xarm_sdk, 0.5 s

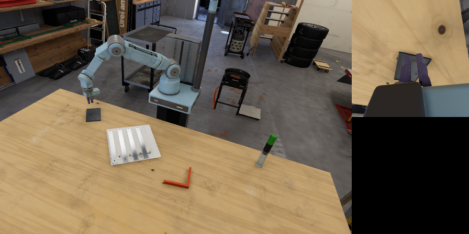R 352 -488 812, 0 0 -100, -90 44 0, 12. Base. Camera 1409 420 1691, -79 -19 -58, -32 94 12
arm.set_servo_cartesian([352.3, -488.3, 812.0, 179.9, 0.2, -115.8])
arm.set_gripper_position(144)
base.move(0.0, 0.0, 0.0)

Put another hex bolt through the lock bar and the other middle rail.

arm.set_servo_cartesian([351.7, -486.0, 790.0, 179.9, 0.2, -115.8])
base.move(0.0, -0.2, 0.0)
